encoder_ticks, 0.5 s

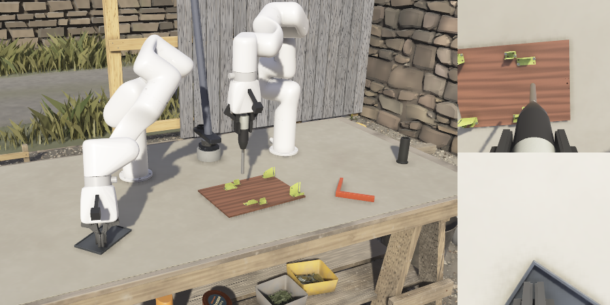R joints -143 -43 118 128 84 35 -69, 522 -554 33, 33 -9 -94, -28 -96 0, 1. L joints 58 12 -13 95 3 74 45, 428 -60 279, 0 0 -100, 0 -100 0, 34. Camera 1772 -748 765, -84 40 -36, 43 91 1
423,1563,3389,3506,3006,2445,1259,1,2708,2180,1902,3123,2079,2890,2555,34

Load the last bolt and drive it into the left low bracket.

490,1633,3321,3522,2925,2448,1335,0,2708,2179,1902,3122,2079,2892,2555,20
